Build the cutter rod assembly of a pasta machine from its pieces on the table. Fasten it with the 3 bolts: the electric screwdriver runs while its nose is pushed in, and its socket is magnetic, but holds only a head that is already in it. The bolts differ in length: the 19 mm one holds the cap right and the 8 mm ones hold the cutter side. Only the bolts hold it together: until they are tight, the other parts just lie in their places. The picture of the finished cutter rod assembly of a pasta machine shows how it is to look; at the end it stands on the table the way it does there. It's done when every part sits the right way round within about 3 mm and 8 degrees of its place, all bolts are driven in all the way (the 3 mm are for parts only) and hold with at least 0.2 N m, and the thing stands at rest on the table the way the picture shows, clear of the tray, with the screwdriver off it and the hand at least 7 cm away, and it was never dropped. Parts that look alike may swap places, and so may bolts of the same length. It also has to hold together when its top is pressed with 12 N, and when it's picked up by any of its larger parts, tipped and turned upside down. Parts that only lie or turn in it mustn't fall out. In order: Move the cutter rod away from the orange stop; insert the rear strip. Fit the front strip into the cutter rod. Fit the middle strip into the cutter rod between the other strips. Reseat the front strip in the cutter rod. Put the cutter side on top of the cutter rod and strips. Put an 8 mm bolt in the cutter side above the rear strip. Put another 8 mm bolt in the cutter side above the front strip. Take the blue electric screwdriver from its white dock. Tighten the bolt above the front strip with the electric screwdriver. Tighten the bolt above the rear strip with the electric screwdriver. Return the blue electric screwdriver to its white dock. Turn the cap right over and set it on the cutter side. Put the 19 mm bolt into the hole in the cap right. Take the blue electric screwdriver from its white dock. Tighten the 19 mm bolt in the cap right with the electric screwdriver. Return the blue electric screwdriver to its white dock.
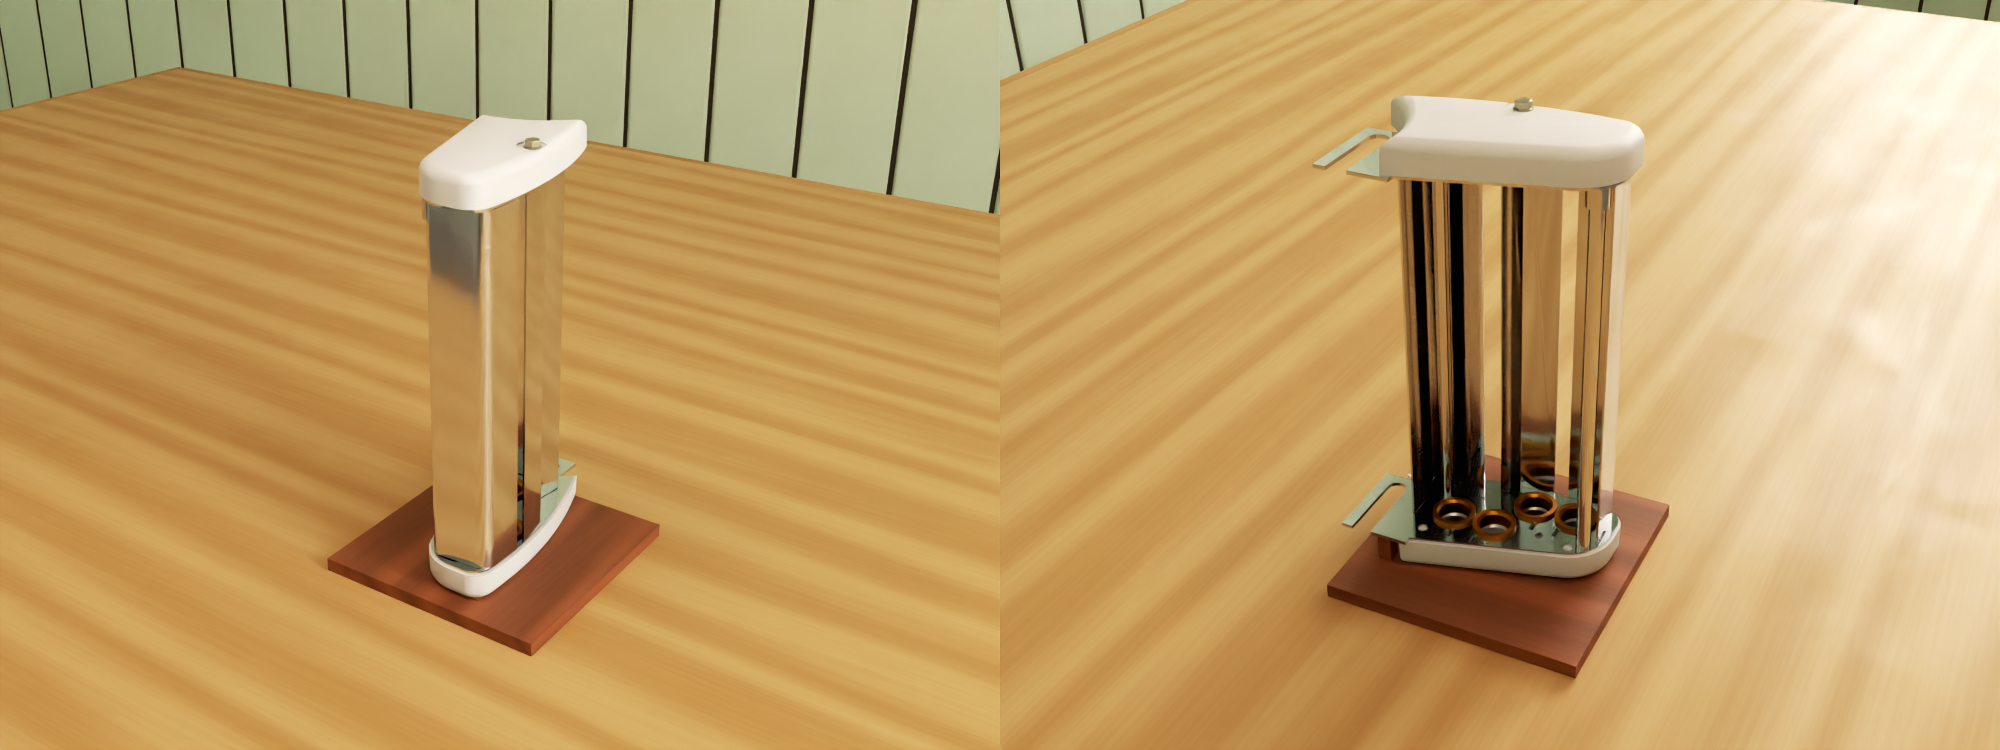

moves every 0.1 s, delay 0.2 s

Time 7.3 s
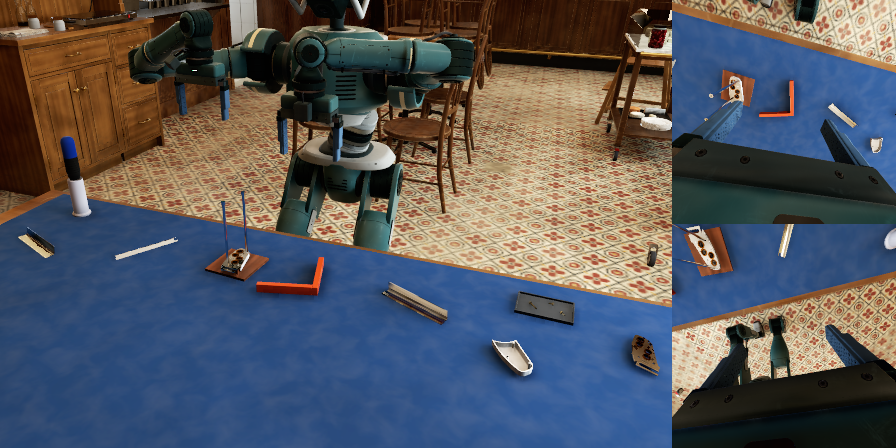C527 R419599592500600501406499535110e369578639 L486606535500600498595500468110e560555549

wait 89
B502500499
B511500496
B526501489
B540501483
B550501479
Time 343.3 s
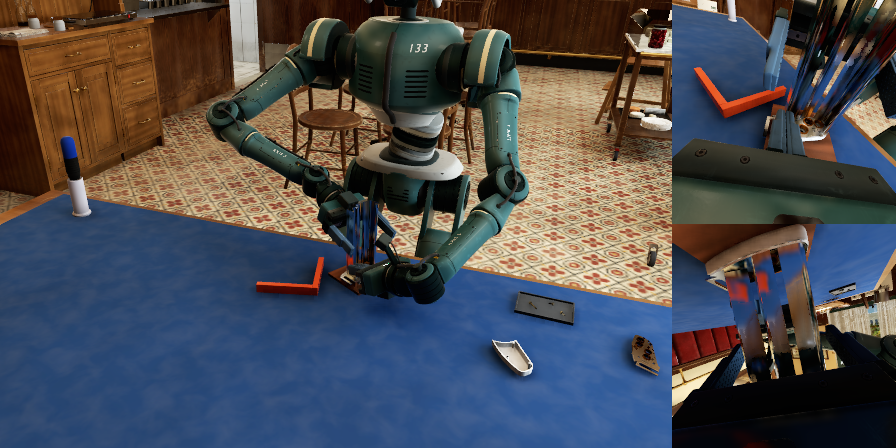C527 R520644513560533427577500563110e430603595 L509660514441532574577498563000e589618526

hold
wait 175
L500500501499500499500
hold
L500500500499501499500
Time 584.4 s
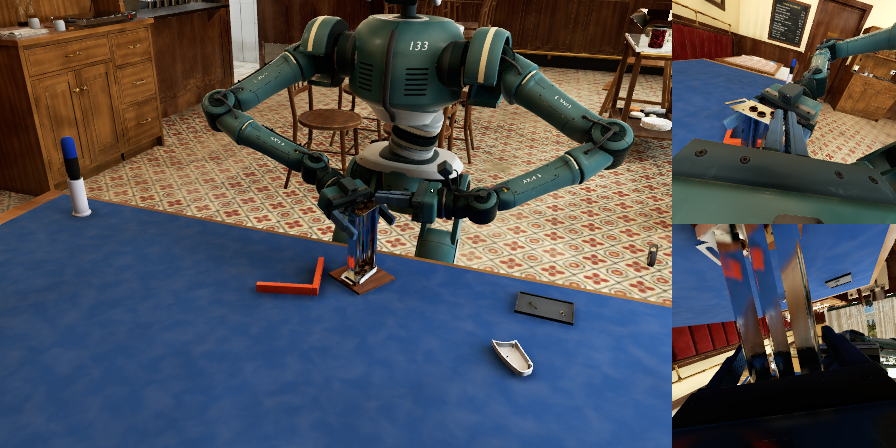C527 R520636514561532428576500565100e428596594 L521622525404506527527497596005e642594531

L499501499
hold
hold
L500501499
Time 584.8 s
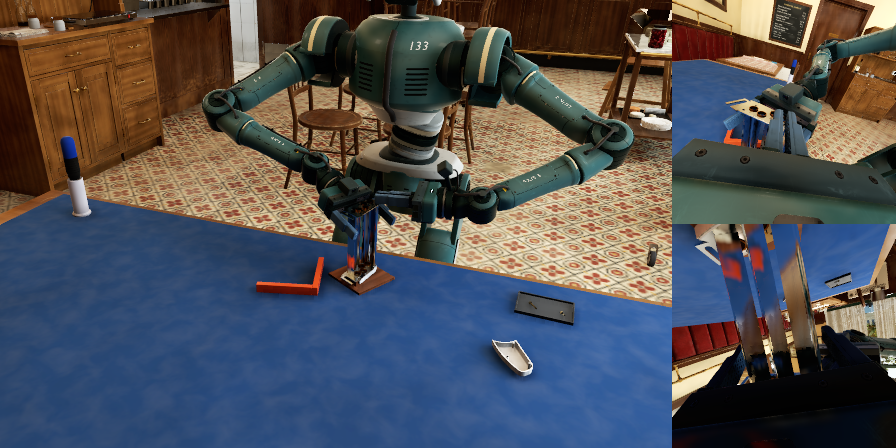C527 R520636514561532428576500565100e428596594 L520622525404506527526497596005e642594532

hold
L500500499
hold
L501501500
hold
L500500500
hold
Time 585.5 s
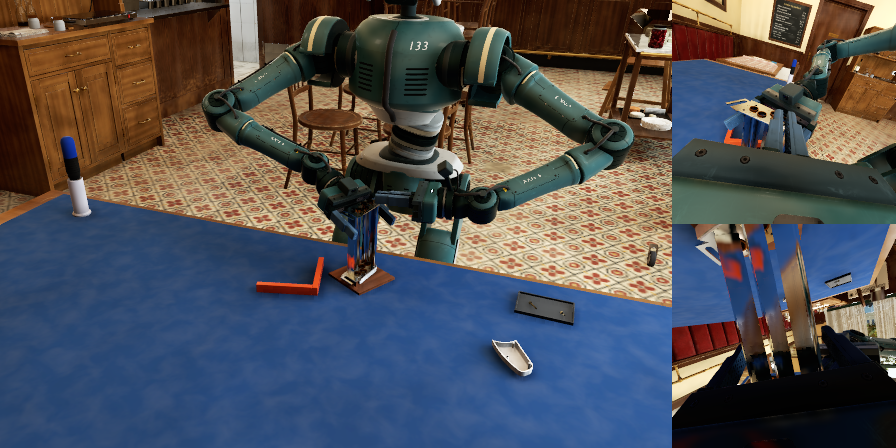C527 R520636514561532428576500565100e428596594 L521622525404506526526497596005e642594532

hold
L499501501
hold
hold
hold
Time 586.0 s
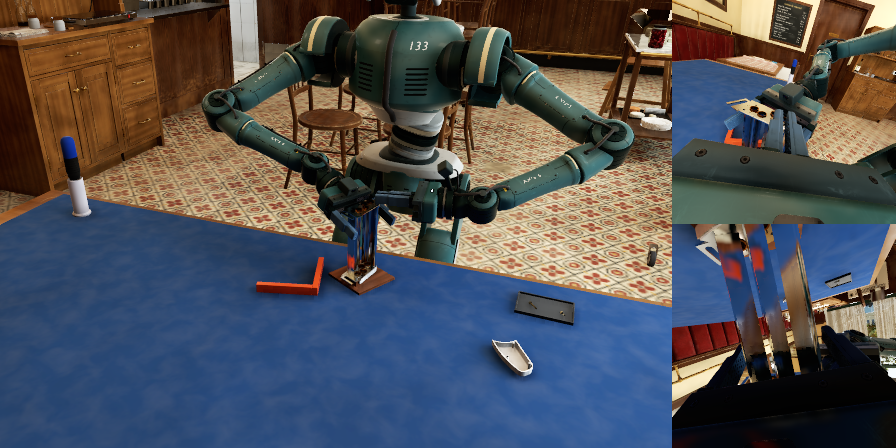C527 R520636514561532428576500565100e428596594 L520622525404506526526498596005e642594532

L500501499
hold
hold
hold
hold
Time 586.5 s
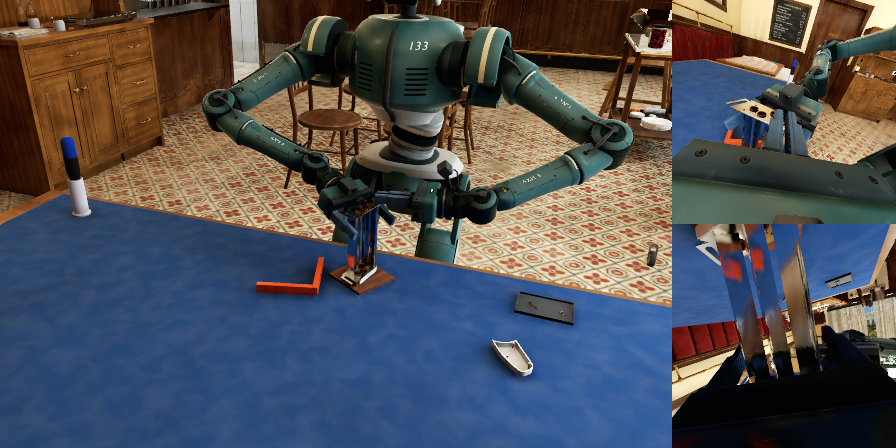C527 R520636514561532428576500565100e428596594 L520622525404506526526497596005e642594532

hold
hold
Le503534525
hold
L502502498
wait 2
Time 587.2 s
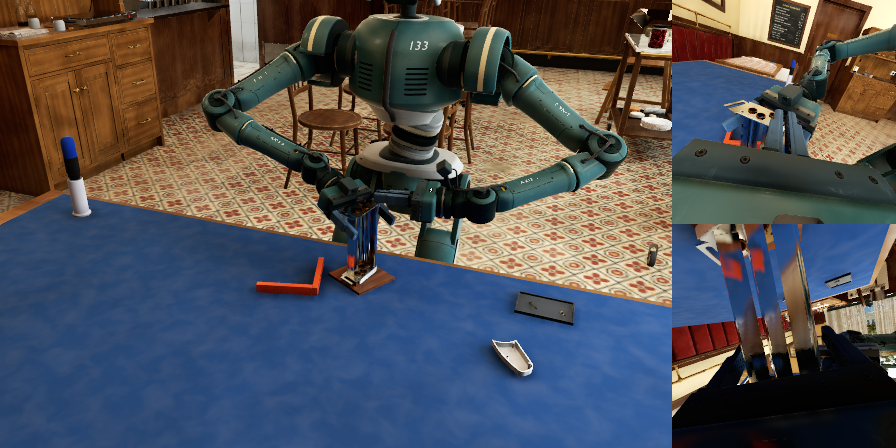C527 R520636514561532428576500565100e428596594 L521622525404506526526497596006e643603538

L500500501
L499500502
hold
L499501500
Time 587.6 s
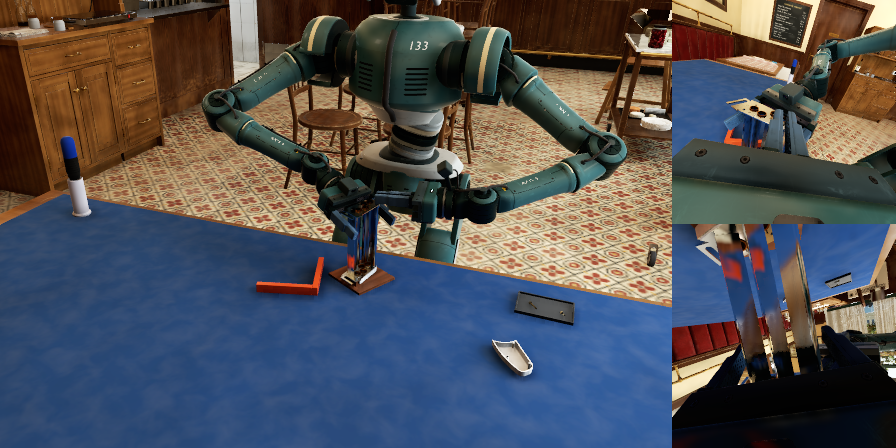C527 R520636514561533428576500565100e428596594 L520622525404506526526497596006e643603538

L500501499
hold
L501501499
L501501498
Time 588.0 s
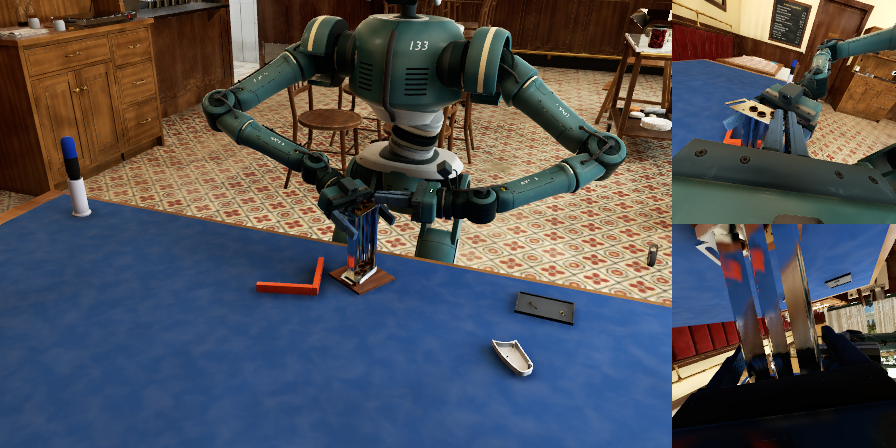C527 R520636514561532428576500565100e428596594 L520622525404506527526497596006e643603538

L501500499
L501501499
L502501500
hold
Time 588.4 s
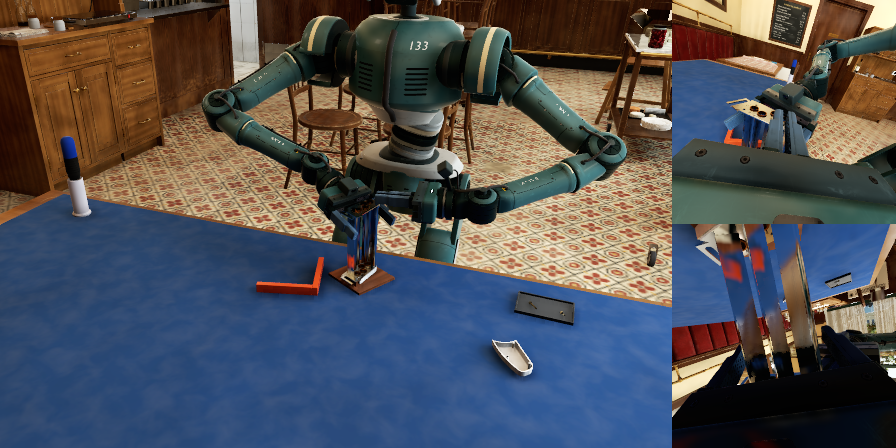C527 R520636514561533428576500565100e428596594 L521622525404506526526497596006e643603538

L501501501
L500501502
hold
L499501501
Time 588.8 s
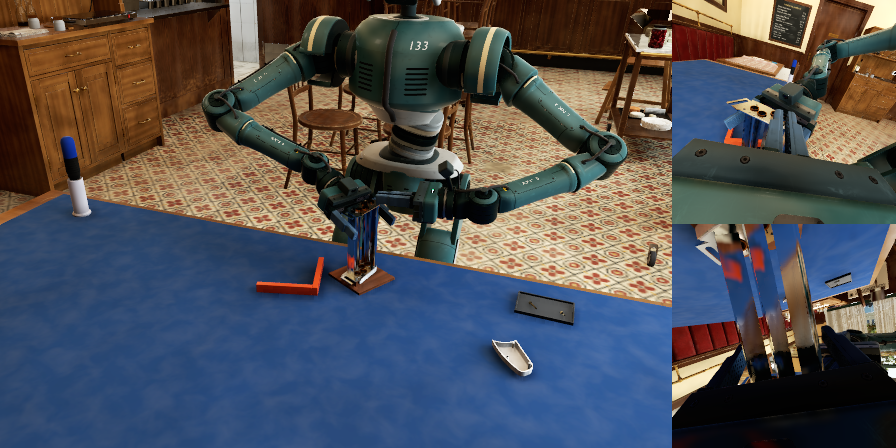C527 R520636514561533428576500565100e428596594 L521622525404506526526498596006e643603538

hold
L498501500
hold
L500500499
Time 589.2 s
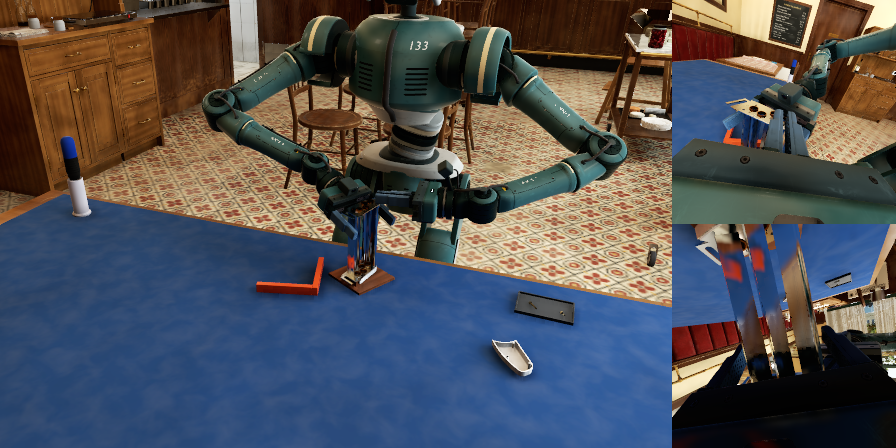C527 R520636514561533428576500565100e428596594 L521622526404506526526497596006e643603538

hold
hold
hold
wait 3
L500501500e497527521
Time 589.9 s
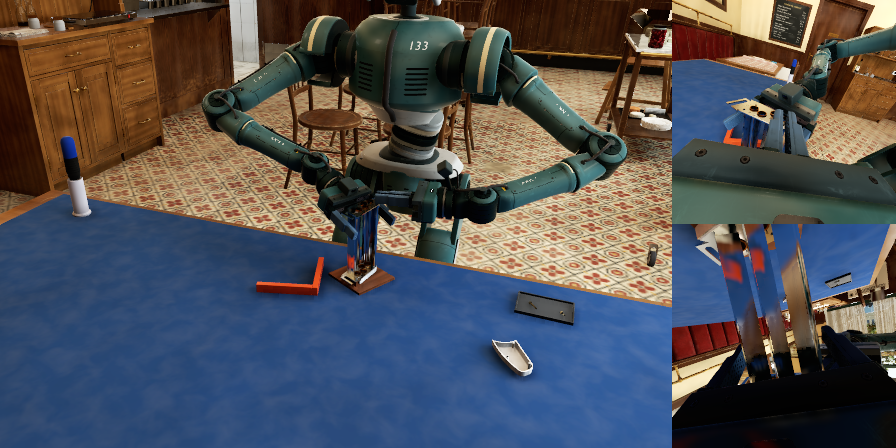C527 R520636514561533428576500565100e428596594 L521622526404506526526497596006e643603538

hold
L501502499
hold
hold
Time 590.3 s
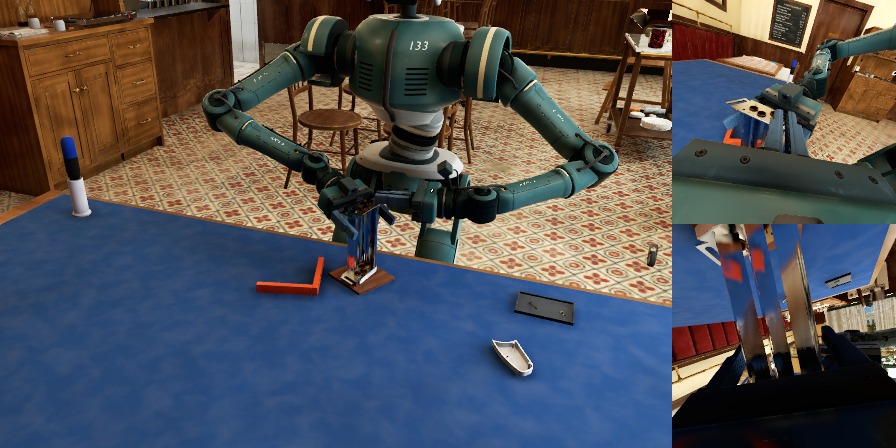C527 R520636514561532428576500565100e428596594 L521622525404506526526497596006e642610543

hold
hold
hold
hold
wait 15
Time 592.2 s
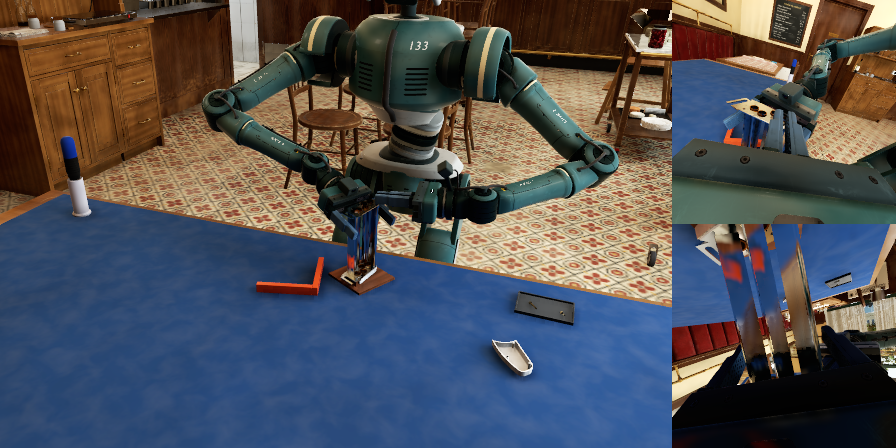C527 R520636514561533428576500565100e428596594 L521623525404506527526497596006e642609543

hold
hold
hold
hold
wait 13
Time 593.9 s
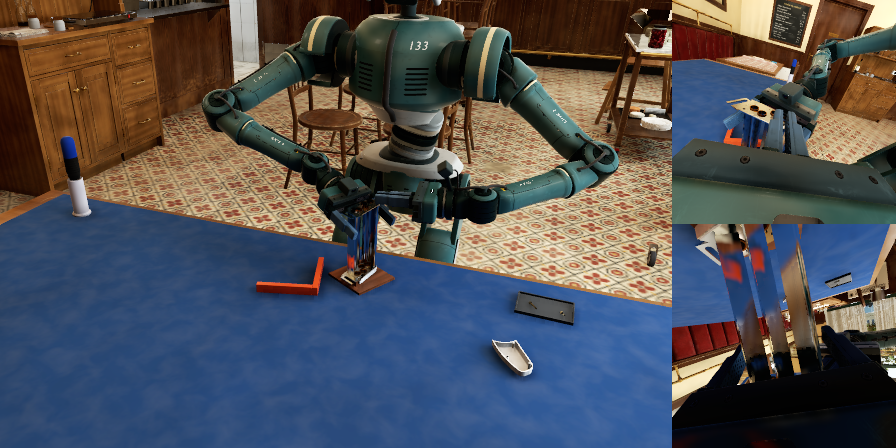C527 R520636514561533428576500565100e428596594 L521623525404506527526497596006e642609543

hold
hold
hold
hold
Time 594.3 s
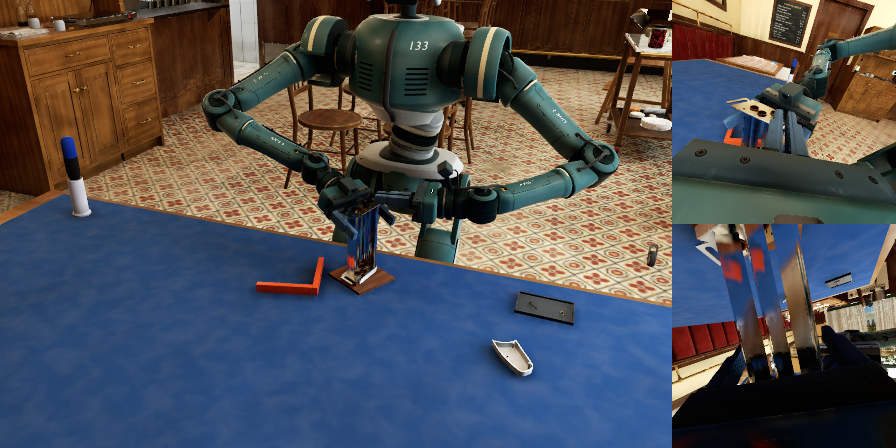C527 R520636514561533428576500565100e428596594 L521623525404506526526497596006e642609543

hold
hold
hold
hold
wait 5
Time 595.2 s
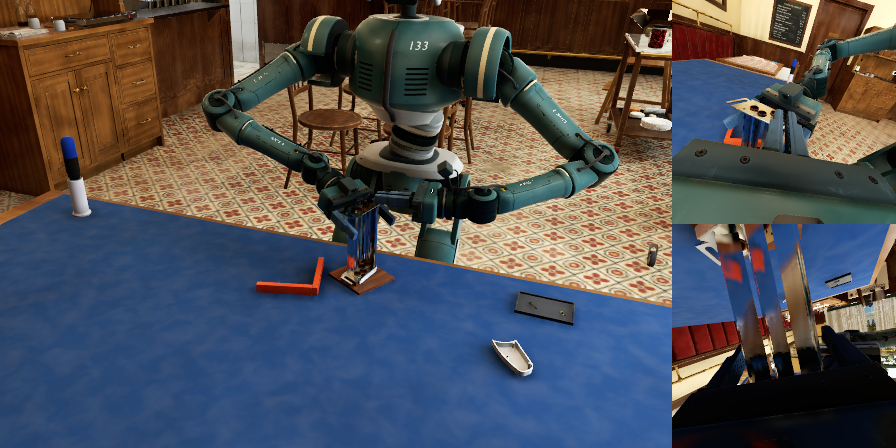C527 R520636514561533428576500565100e428596594 L521623525404506526526497596006e642609543

hold
hold
hold
hold
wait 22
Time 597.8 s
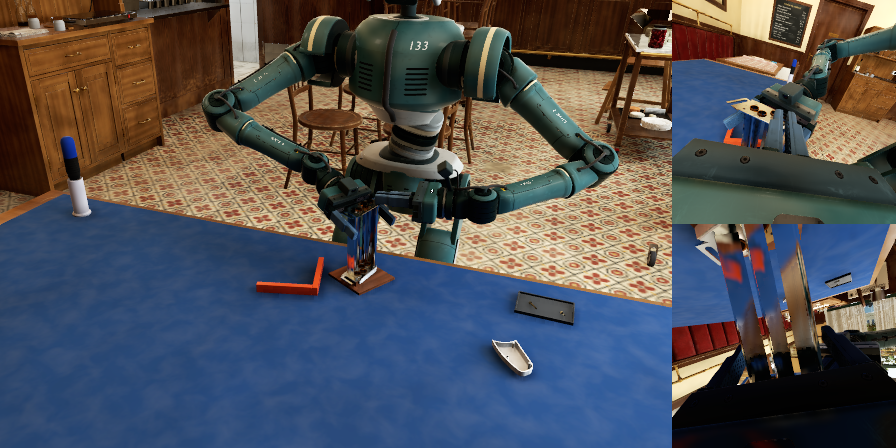C527 R520636514561533428576500565100e428596594 L521623525404506526526497596006e642609543

hold
hold
hold
hold
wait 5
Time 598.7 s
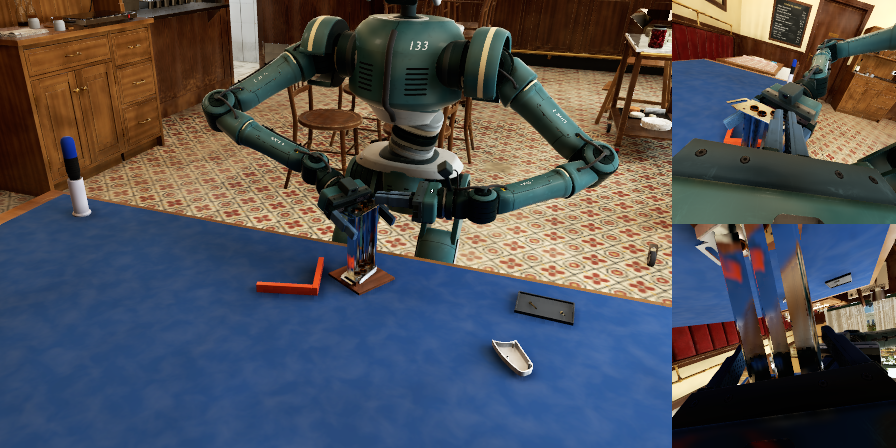C527 R520636514561533428576500565100e428596594 L521623525404506526526497596006e642609543

hold
hold
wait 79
L500500500500500500514
L500500500500500500506
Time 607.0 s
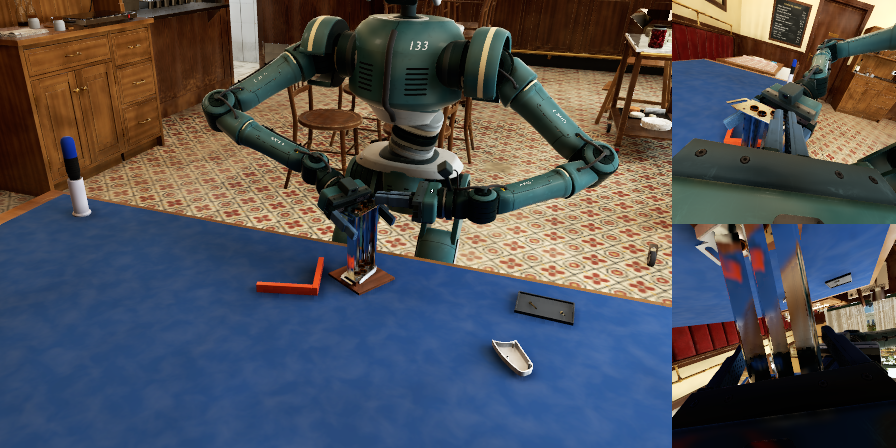C527 R520636514561533428576500565100e428596594 L521623525404506526526497596006e642609543

hold
hold
hold
hold
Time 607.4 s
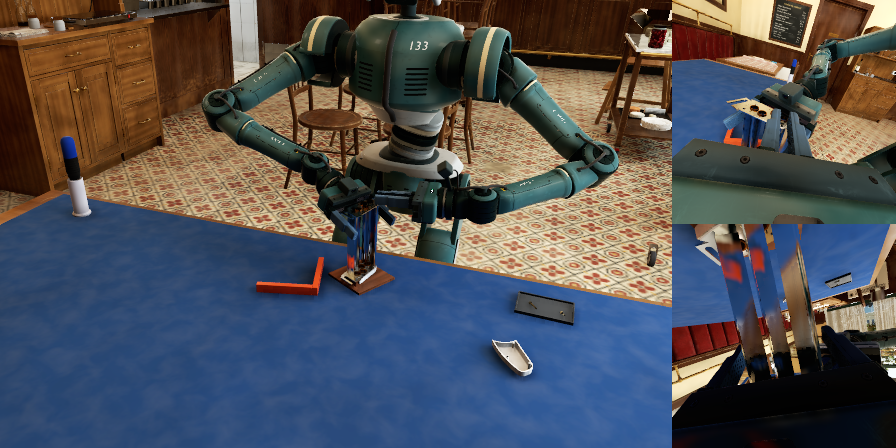C527 R520636514561533428576500565100e428596594 L521623525404506526526497596012e642609543

hold
L500498500
L500497500
L500496500
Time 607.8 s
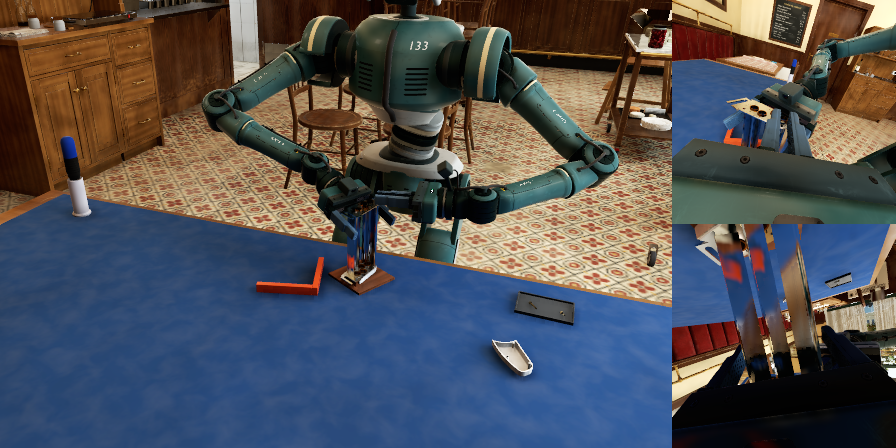C527 R520636514561533428576500565100e428596594 L521622525404506526526497596012e642609543

L500496500
L500495500
L500494500
L506490498
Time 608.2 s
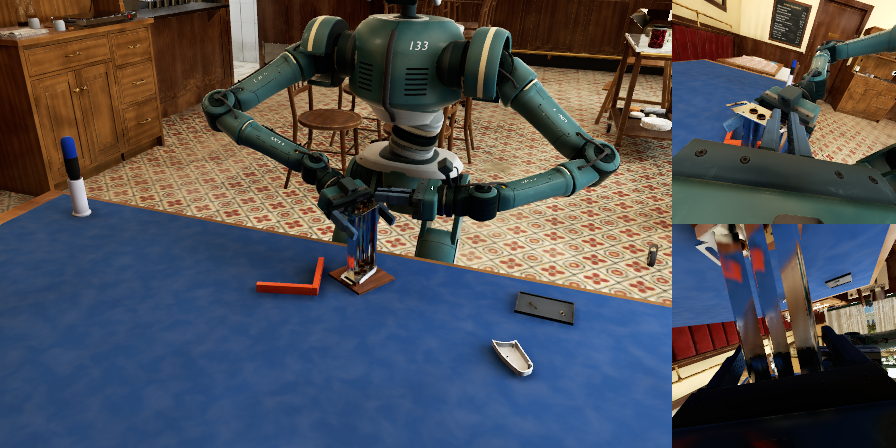C527 R520636514561533428576500565100e428596594 L521620526404506527526497596012e642608543

L514486496499500499500
L525486493496501497500
L535489489492502495519
L542498484489504493500
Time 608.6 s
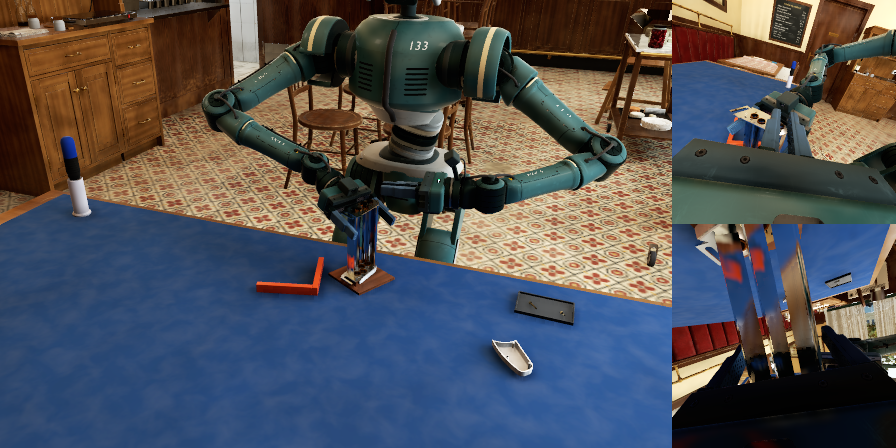C527 R520636514561532428576500565100e428596594 L527615524404509527527499596012e647602543

L545508481487505491500
L545515480485505489500
L545519481484506488500
L545522481484507486500
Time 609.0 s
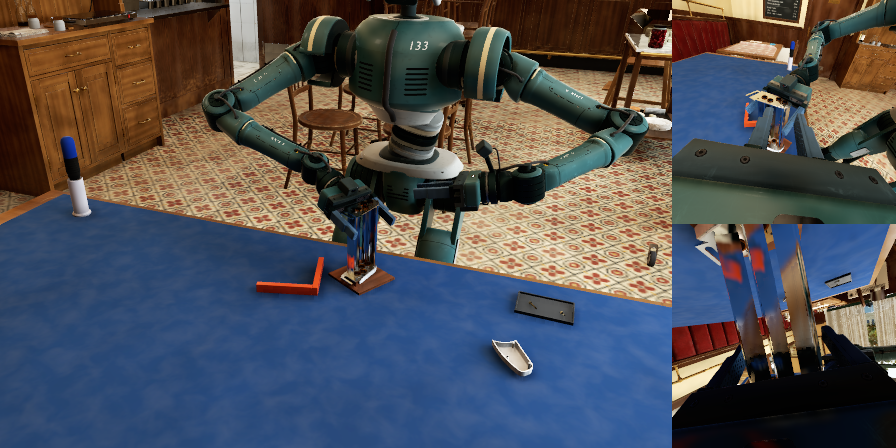C527 R520636514561532428576500565100e428596594 L545618517408527529533513593031e656588545

L546523480484507485500
L546523480485507484500
L548523479485508482500
L547522480486508480500
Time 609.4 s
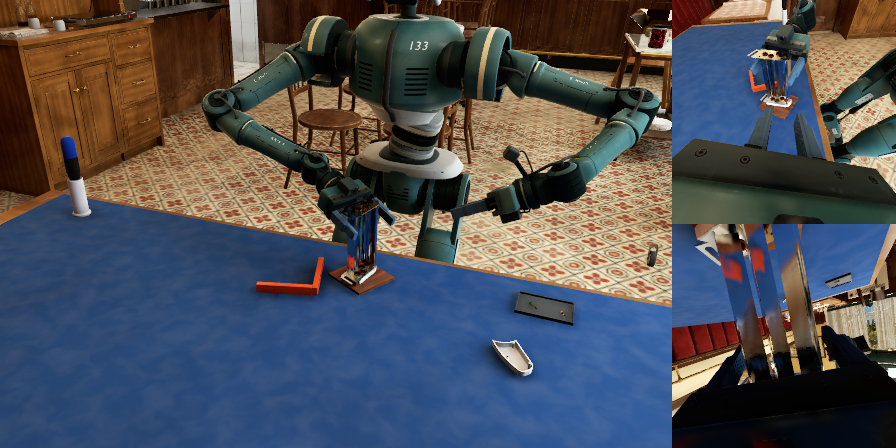C527 R520636514561532428576500565100e428596594 L565627509420553528547525585031e659578546

L547521480487507480500
L548521480489507479500
L547521480490507479500
L548521479492506480500
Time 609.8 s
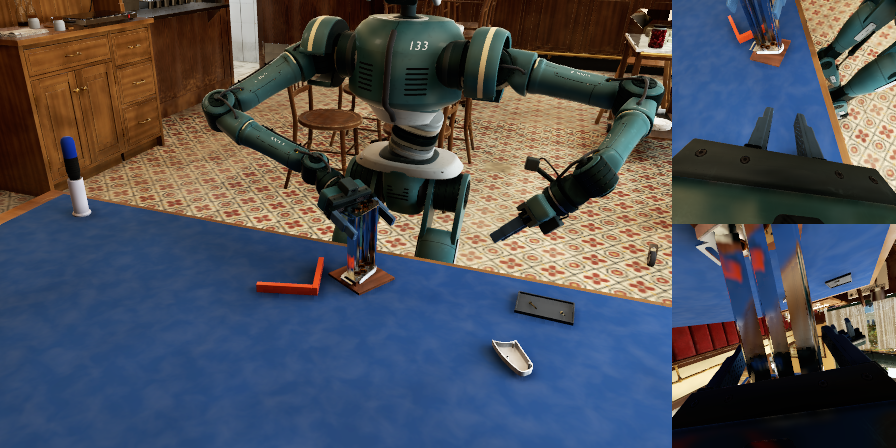C527 R520636514561532428576500565100e428596594 L586637500442578524563524574031e660574546

L547521480493505481500
L543526482494504481500
L536532485495503483500
L524536490497502486500
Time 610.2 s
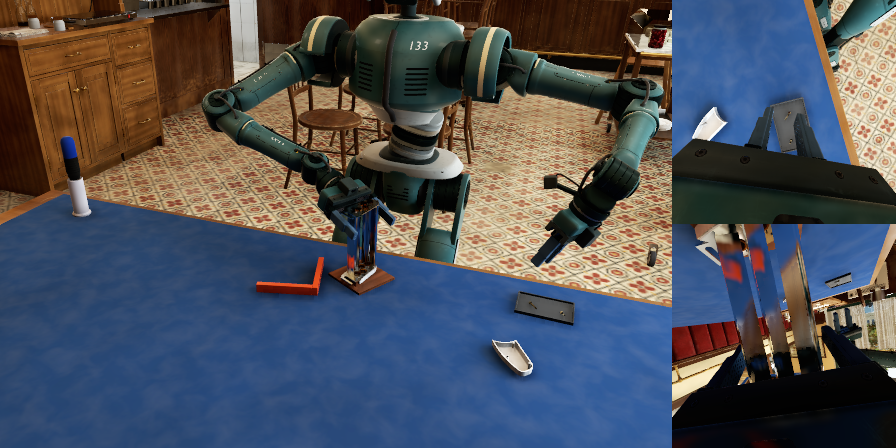C527 R520636514561533428576500565100e428596594 L607647492469593518574512566031e659576545

L513536495498502489500
L504531498498502492500
L501525500499501494500
L501515500
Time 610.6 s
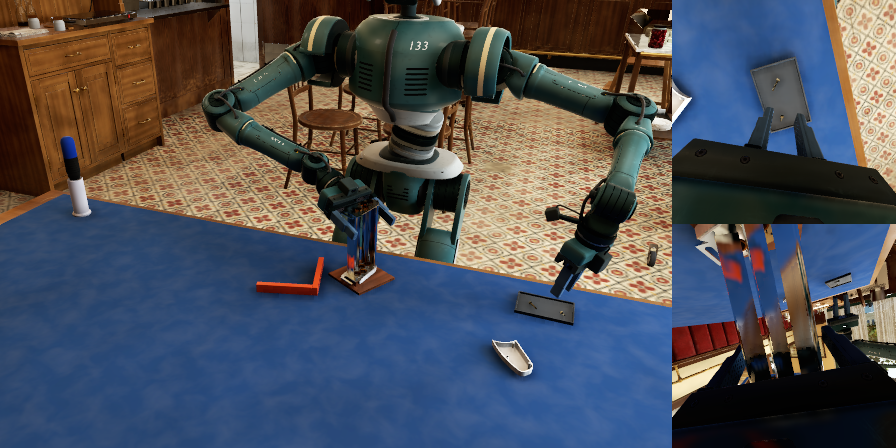C527 R520636514561533428576500565100e428596594 L614662489486598516577501564031e656584543

hold
L500500500499500499500
hold
L499500500500500500500
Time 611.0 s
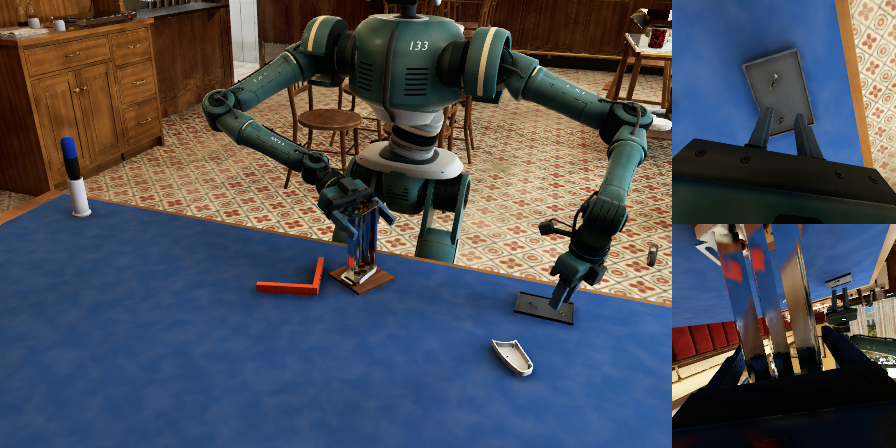C527 R520636514561533428576500565100e428596594 L614665489489598516577499564031e655587543

hold
hold
L500500500
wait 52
L500503500500500500480
L500508500
